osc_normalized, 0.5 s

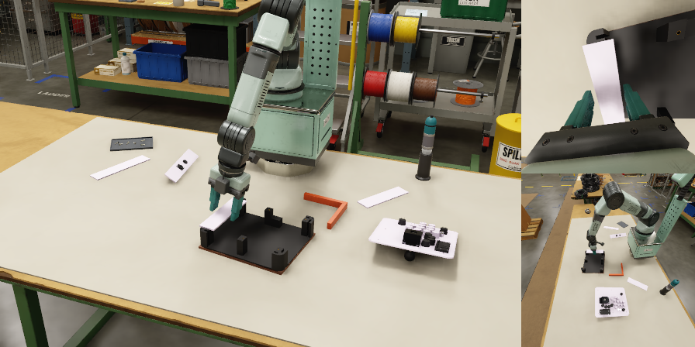R 452 -26 65, -3 -18 -98, 15 97 -18, 54. Camera 1645 509 829, -84 -31 -45, -34 94 0

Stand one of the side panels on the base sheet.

[0.009, 0.012, 0.003, -0.576, 0.078, 0.002, -0.15]
